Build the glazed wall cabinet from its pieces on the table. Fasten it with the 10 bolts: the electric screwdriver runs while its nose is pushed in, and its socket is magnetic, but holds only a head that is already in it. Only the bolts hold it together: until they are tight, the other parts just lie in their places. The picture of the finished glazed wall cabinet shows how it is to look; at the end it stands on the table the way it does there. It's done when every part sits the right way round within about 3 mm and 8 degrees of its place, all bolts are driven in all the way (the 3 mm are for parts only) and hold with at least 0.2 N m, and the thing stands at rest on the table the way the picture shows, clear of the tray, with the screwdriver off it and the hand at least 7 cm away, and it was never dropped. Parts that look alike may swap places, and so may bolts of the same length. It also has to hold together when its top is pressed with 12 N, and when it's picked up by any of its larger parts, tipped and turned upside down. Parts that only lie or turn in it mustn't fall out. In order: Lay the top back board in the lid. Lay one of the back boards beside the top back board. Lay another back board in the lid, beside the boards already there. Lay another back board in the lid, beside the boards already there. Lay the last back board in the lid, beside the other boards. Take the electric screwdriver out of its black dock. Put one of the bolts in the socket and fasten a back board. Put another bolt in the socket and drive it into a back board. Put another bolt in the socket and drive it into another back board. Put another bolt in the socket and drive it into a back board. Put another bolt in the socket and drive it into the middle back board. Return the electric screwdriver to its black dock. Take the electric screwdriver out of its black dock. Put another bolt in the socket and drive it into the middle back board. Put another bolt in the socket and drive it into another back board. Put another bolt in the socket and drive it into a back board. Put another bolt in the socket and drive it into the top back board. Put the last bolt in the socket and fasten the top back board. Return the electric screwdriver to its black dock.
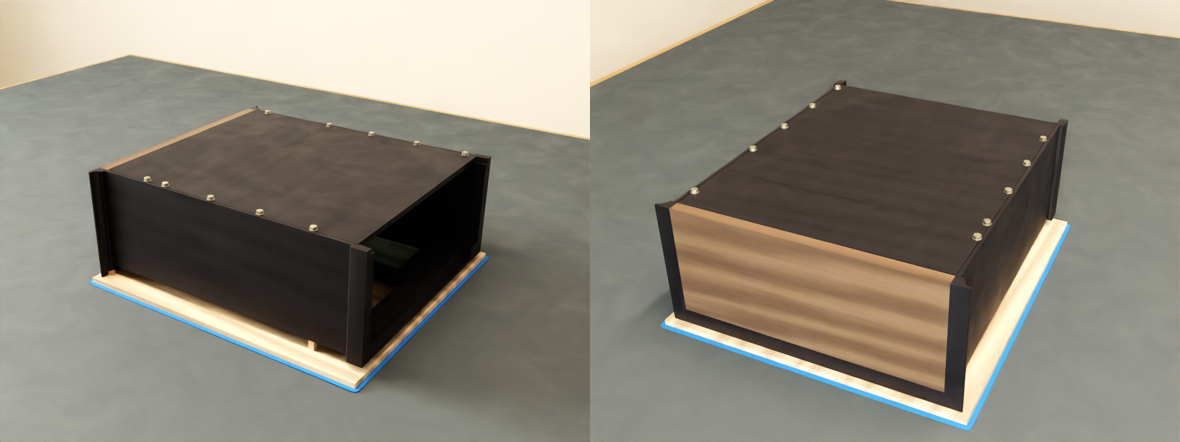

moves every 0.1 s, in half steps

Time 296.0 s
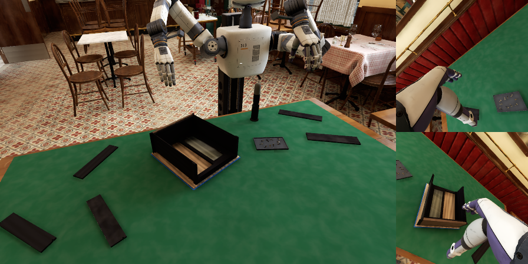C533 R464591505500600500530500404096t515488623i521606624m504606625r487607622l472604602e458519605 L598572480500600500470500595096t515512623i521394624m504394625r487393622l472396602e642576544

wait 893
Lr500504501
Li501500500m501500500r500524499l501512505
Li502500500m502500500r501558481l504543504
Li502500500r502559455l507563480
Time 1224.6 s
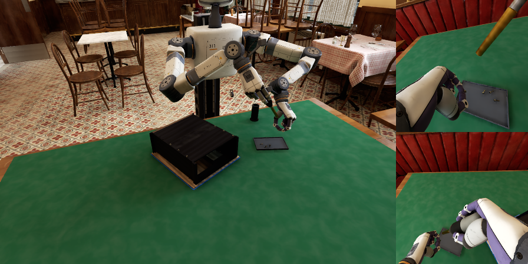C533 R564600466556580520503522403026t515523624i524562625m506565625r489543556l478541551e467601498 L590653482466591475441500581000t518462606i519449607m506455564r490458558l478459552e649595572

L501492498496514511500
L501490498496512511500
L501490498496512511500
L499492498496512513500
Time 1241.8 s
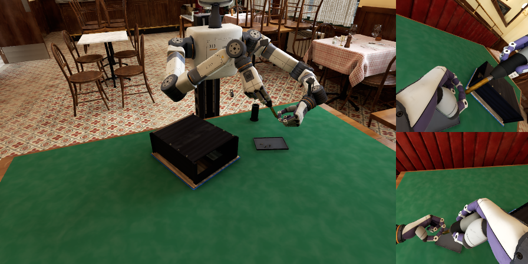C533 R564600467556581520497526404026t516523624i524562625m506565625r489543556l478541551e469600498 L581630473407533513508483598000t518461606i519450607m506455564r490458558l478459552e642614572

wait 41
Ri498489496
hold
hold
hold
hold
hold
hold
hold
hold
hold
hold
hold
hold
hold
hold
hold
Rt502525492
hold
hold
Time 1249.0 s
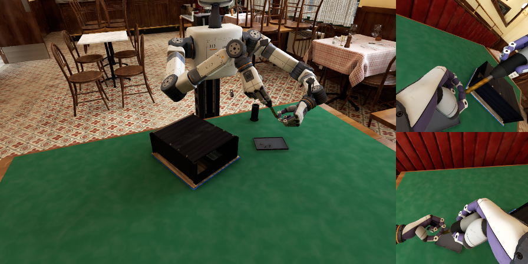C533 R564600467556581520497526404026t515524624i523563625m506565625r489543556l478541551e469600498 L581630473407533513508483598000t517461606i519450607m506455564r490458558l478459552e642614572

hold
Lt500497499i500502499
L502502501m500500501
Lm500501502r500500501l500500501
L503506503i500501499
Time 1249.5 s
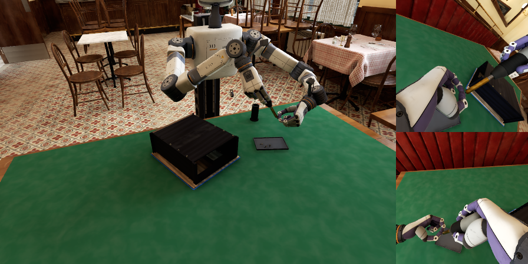C533 R564600467556581520497526404026t515524624i523563625m506565625r489543556l478541551e469600498 L582631473407533513508483598000t517460606i519450607m506456565r490458558l478459553e642614572

L503506503m500500502r500500502
Lt500498499m500500502r500501502l501501501
Lm500500502l501501501
hold
Lm500500501l500500501
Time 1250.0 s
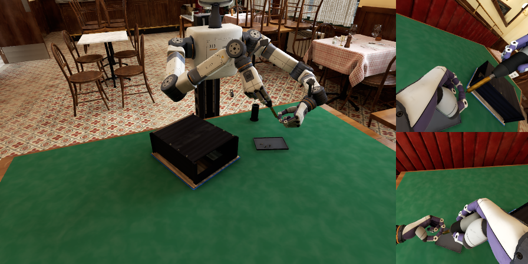C533 R564600467556581520497526404026t515524624i523563625m506565625r489543556l478541551e469600498 L582632473407533513508483598000t517460606i519449607m506456567r490459560l479460554e642614573

Lm500500501
Lr500500501
Lm500500501
hold
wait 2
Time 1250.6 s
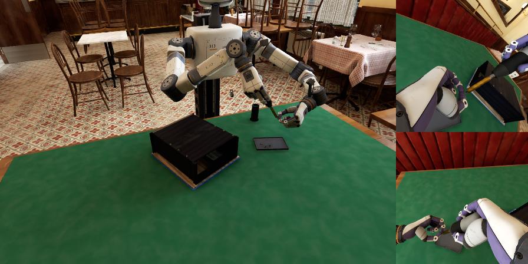C533 R564600467556581520497526404026t515524624i523563625m506565625r489543556l478541551e469600498 L582632473407533513508483598000t517460606i519449607m506457568r490459561l479460555e642614573

hold
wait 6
Ll500500501
hold
hold
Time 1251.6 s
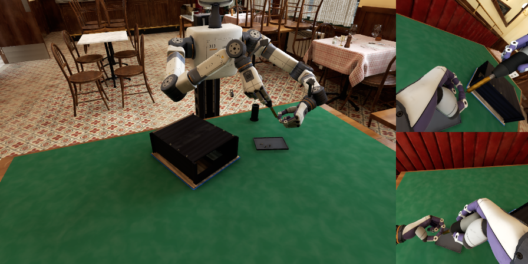C533 R564600467556581520497526404026t515524624i523563625m506565625r489543556l478541551e469600498 L582632473407533513508483598000t517460606i519449607m506457568r490459561l478460556e642614573

hold
hold
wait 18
Ri498489497
hold
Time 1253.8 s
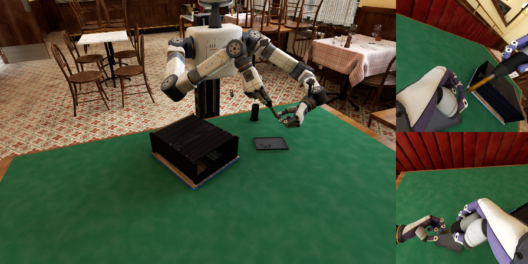C533 R564600467556581520497526404026t515524624i523563625m506565625r489543556l478541551e469600498 L582632473407533513508483598000t517460606i519449607m506457568r490459561l478460556e642614573

hold
Ri498489496
hold
hold
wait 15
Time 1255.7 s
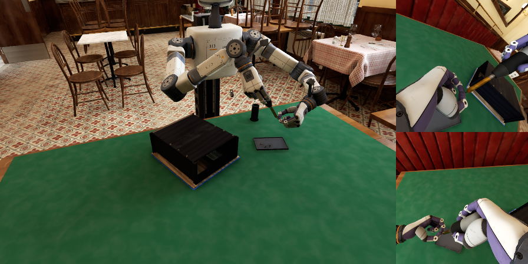C533 R564600467556581520497526404026t515524624i523563625m506565625r489543556l478541551e469600498 L582632473407533513508483598000t517460606i519449607m506457568r490459561l478460556e642614573

hold
hold
hold
hold
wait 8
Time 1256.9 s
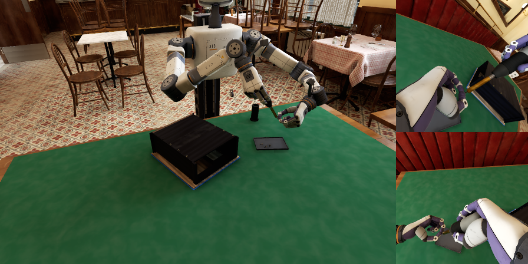C533 R564600467556581520497526404026t515524624i523563625m506565625r489543556l478541551e469600498 L582632473407533513508483598000t517460606i519449607m506457568r490459561l478460556e642614573

hold
Rt501524493
hold
hold
hold
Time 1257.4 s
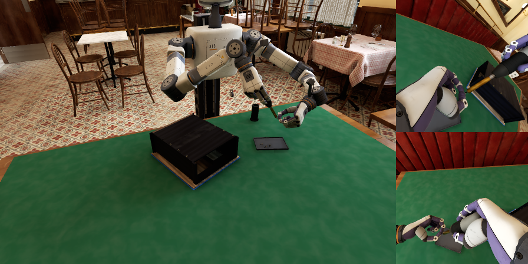C533 R564600467556581520497526404026t514524624i523563625m506565625r489543556l478541551e469600498 L582632473407533513508483598000t517460606i519449607m506457568r490459561l478460556e642614573

Ri499490497
hold
Rt503524493m500487495
hold
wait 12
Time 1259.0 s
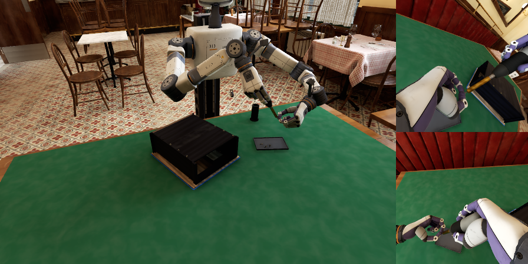C533 R564600467556581520497526404026t515524624i524563626m507565625r489543556l478541551e469600498 L582632473407533513508483598000t517460606i519449607m506457568r490459561l478460556e642614573

hold
hold
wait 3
Rt503525493
hold
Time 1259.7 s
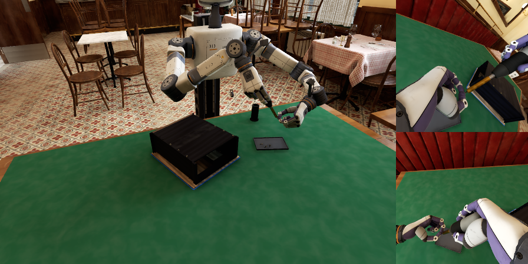C533 R564600467556581520497526404026t515524624i524563626m507565626r489543556l478541551e469600498 L582632473407533513508483598000t517460606i519449607m506457568r490459561l478460556e642614573

Rt503525492
hold
hold
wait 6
Rt503524492
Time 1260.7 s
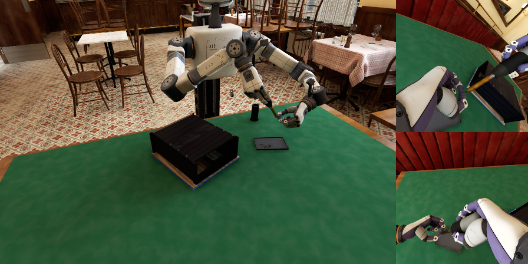C533 R564600467556581520497526404026t515524624i524563626m507566626r489543556l478541551e469600498 L582632473407533513508483598000t517460606i519449607m506457568r490459561l478460556e642614573

hold
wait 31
Rm499486494
hold
hold
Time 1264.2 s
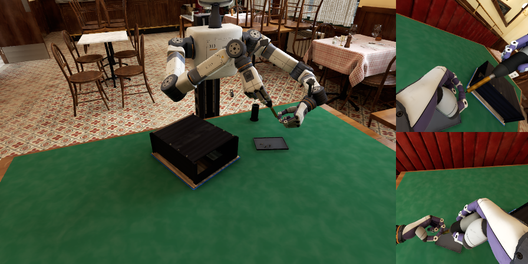C533 R564600467556581520497526404026t516524624i524563626m507565625r489543556l478541551e469600498 L582632473407533513508483598000t517460606i519449607m506457568r490459561l478460556e642614573

hold
hold
hold
hold
hold
hold
hold
Rt502524493
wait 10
Re489484496
Re474460490
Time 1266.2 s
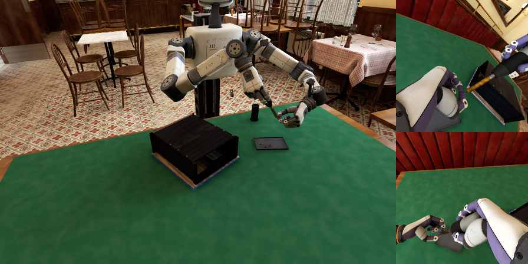C533 R564600467556581520497526404026t516524624i524563626m507565625r489543556l478541551e469599497 L582632473407533513508483598000t517460606i519449607m506457568r490459561l478460556e642614573

R499496502e464442489
Re463434491
Re466428494
Re470430495
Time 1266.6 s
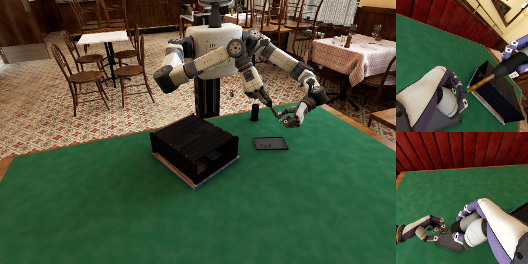C533 R564600467556581520496526404026t516524624i524563626m507565625r489543556l478541551e462587496 L582631473407533513508483598000t517460606i519449607m506457568r490459561l478460556e642614573

Re473428498
Re479430502
Re482432503 Le500498500
R498500501
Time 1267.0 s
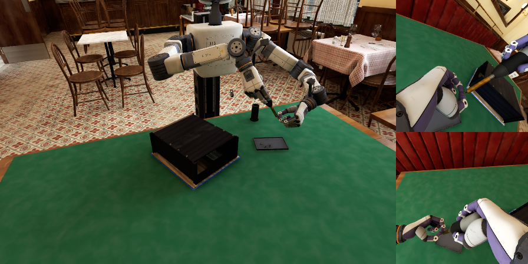C533 R564600467556580520496526404026t516524624i524563626m507565625r489543556l478541551e457573495 L582631473407533513508483598000t517460606i519449607m506457568r490459561l478460556e641613573

Re495484503
hold
hold
L499498502
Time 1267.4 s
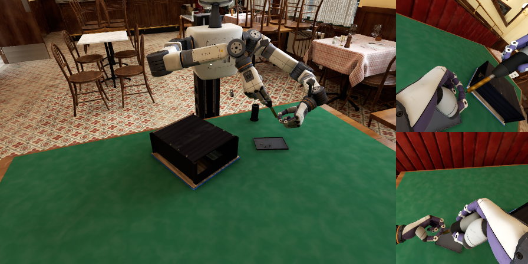C533 R564600467556581520496526404026t516524624i524563626m507565625r489543556l478541551e457571496 L582632473407533513508483598000t517460606i519449607m506457568r490459561l478460556e642615573

hold
hold
hold
hold
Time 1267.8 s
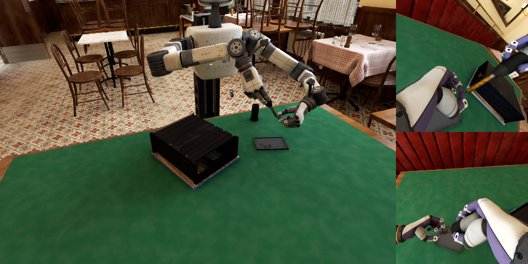C533 R564600467556581520496526404026t516524624i524563626m507565625r489543556l478541551e457571496 L582632473407533513508483598000t517460606i519449607m506457568r490459561l478460556e642615573

hold
hold
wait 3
Lt500501500i500498500m500500502r500500501
Lt500505500i499493500m500501503r500500502l500500502
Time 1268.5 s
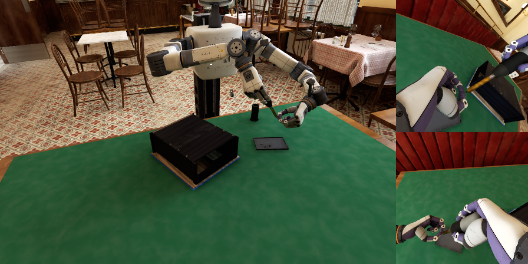C533 R564600467556581520496526404026t516524624i524563626m507565625r489543556l478541551e457571496 L582632473407533513508483598000t517460606i519449607m506457568r490459561l478460556e642615573

Lt500508501i498489500m500501504
Li499491501m500500502r500500502
Lt500504500m500500502r500500502l500500501
Lm500499502r500501503l501501502
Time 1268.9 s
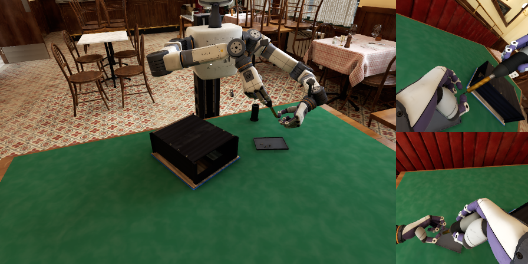C533 R564600467556581520496526404026t516524624i524563626m507565625r489543556l478541551e457571496 L582632473407533513508483598005t517468607i518438608m506457573r490459564l478460558e642615573

hold
L501502502
R494492500 L511508505499500498500
R490486499 L522512511498498493500
R488482498499500502500 L536498519493496483500
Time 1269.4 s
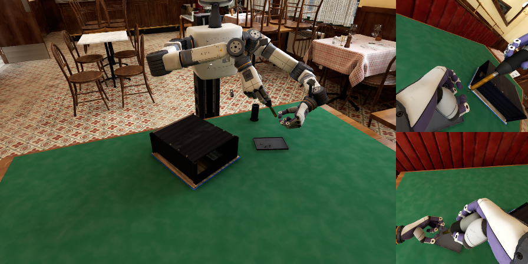C533 R563599466556581520496526404026t516524624i524563626m507565625r489543556l478541551e456570496 L584633474407535513507484598006t517468606i518438608m506457574r490460566l479461560e643615574

R488480498499498504500t501524493 L544478526487494473500
R484480497497498510500 L550466528485494468500
R482480499494498513500 L549464530485492468500e542450546
R480484498493498517500 L549466530485492468500
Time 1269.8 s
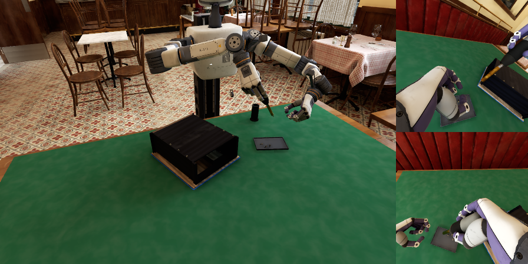C533 R560596466551584519496524403026t515523624i524563626m507565625r489543556l478541551e456568496 L594629479416554504500492600006t517468606i518438608m506457574r490460566l479461560e650607582

R480484496495498517500t502524493 L549466532483492466500
R480486496495498517500 L549468532483494466500
R482484499495498517500 L551468532483494468500
R481484500494498519500 L549468532483492468500
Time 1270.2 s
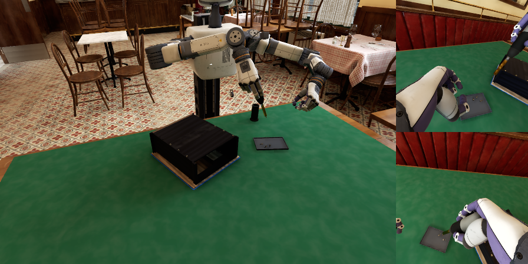C533 R555594465541590516495520402026t515523624i524563626m507565625r489543556l478541551e457563497 L604623485431572493494505600006t517468606i518438608m506457574r490460566l479461560e657599593

R482484499495498517500 L549468532485492468500
R480484498493498517500 L547466531485492468500
R478486497493498517500 L548466529483494468500
R480484498493498517500 L548468529483492468500
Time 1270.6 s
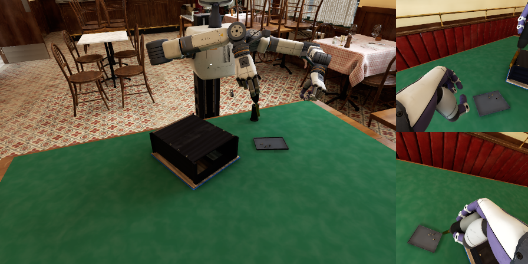C533 R551591464529595512494514401026t515523624i524562626m507565625r489543556l478541551e457559497 L615617491449584480491518598006t517468606i518438608m506457574r490460566l479461560e660592603

R482484497495498517500 L548470529483492468500
R482484497495498517500t503524493 L546470529483492468500
R480484496495498517500e504474507 L546470529483492468500
R480484498493498517500 L546470529482492469500
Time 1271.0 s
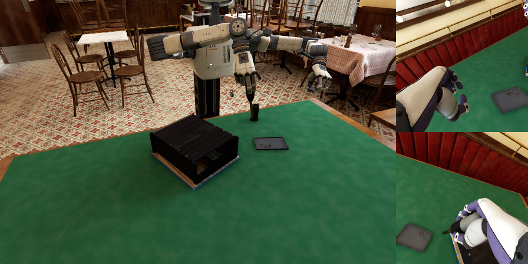C533 R547589463518598509494510401026t516523624i524563626m507565625r489543556l478541551e458555498 L625611496470590468491531595006t517468606i518438608m506457574r490460566l479461560e661587613

R479484500493498517500 L546470529482492469500
R483486501493498517500 L545470530482494469500
R484488499495498515500 L545472530482494469500
R486488498496498513500 L540476527485494473500
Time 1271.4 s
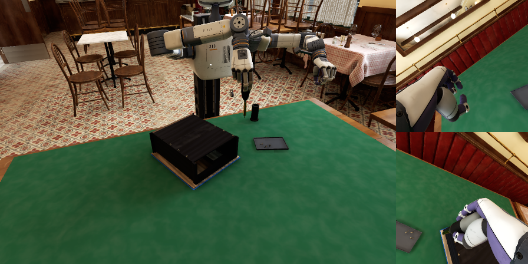C533 R543586463507600504495505400026t516523624i524563626m507565625r489543556l478541551e459552499 L635605501492589455495545589006t517468606i518438608m506457574r490460566l479461560e661582624

R488488498495498509500t501524493 L530482519487494479500
R494492498496498505500 L515490511493496488500
hold
L502500501
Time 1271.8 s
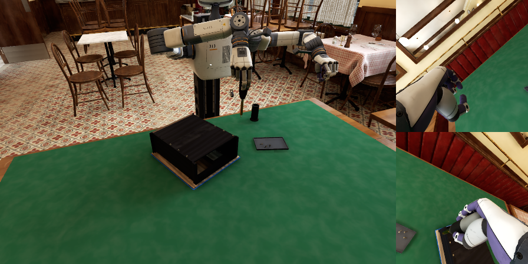C533 R541585463502600502496502400026t516523624i524563626m507565625r489543556l478541551e459551500 L640602504502587450497550587006t517468606i518438608m506457574r490460566l479461560e660580629

hold
hold
R499498502
hold
hold
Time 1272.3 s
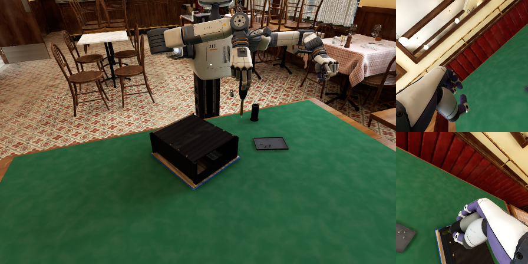C533 R541585463502600502496502400026t516523624i524563626m507565625r489543556l478541551e459551500 L640602504502587450497550587006t517468606i518438608m506457574r490460566l479461560e660580629

R500496500
R499486502
R499474502
R499470502
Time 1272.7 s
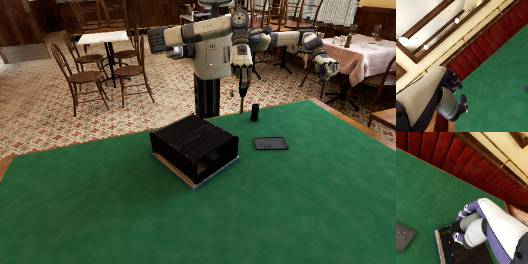C533 R541582463502600502496502400026t516523624i524563626m507565625r489543556l478541551e460550500 L640602504502587450497550587006t517468606i518438608m506457574r490460566l479461560e660580629

R500476500
R500486500
hold
hold
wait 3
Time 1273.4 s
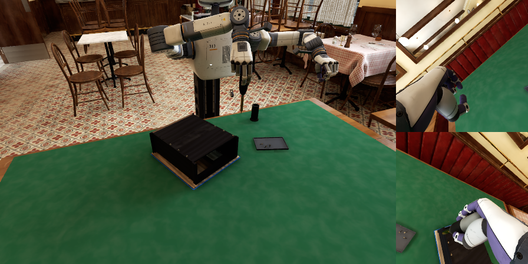C533 R541580463502600502496502400026t516523624i524563626m507565625r489543556l478541551e460549500 L640602504502587450497550587006t517468606i518438608m506457574r490460566l479461560e660580629

hold
hold
hold
R499502502 L499504502
R500516500 L499516502e499514502
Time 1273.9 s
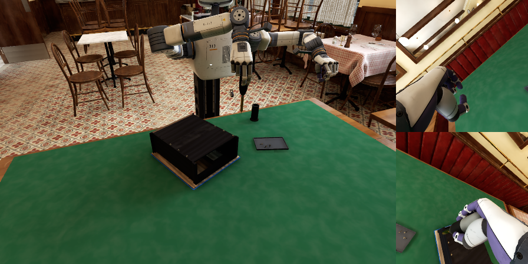C533 R541581463502600502496502400026t516523624i524563626m507565625r489543556l478541551e460549500 L640603504502587450497550587006t517468606i518438608m506457574r490460566l479461560e660580629

R500534500e501532502 L500534500e500534500
R500548500e501548502 L500550500e500552500
R500550500e501552502 L500554500e500558500
R500548500e501552502 L499554502e500554500
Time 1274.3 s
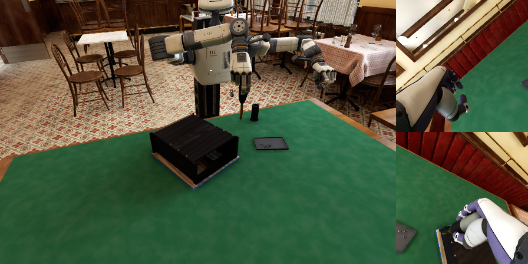C533 R541591463502600502496502400026t516523624i524563626m507565625r489543556l478541551e460557500 L640613504502587450497550587006t517468606i518438608m506457574r490460566l479461560e660588629

R499538502e501542502 L500540500e500542500
R499520502t501524493 L500522500
hold
hold
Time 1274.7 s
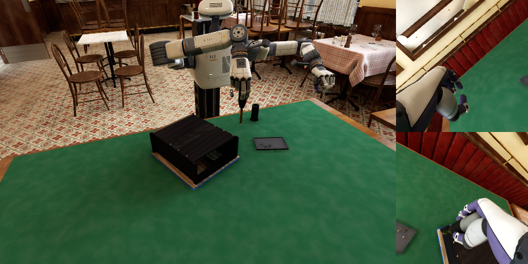C533 R541595463502600502496502400026t516523624i524563626m507565625r489543556l478541551e460563500 L640617504502587450497550587006t517468606i518438608m506457574r490460566l479461560e660594629

hold
R500500500
hold
hold
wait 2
